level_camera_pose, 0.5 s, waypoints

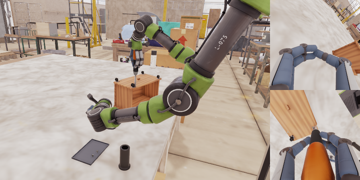R 12 256 1083, 2 100 1, 51 0 -86, 19, tips 0 -17 144, 12 20 146, -12 17 146. L -190 437 881, -48 42 77, 59 -49 64, 0, tips 0 5 130, 12 -4 130, -12 -5 131. Base. Camera 565, 1 35 94, 100 -4 0
R503564521502600501551500414019t500500500i500500500m500500500 L453609470452542577559451564000t500500500i500500500m500500500 B500500500

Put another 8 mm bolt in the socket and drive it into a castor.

R503567521502600500551499414004t500520491i500482494m500483493 L452609470452542577559451564000m500501500
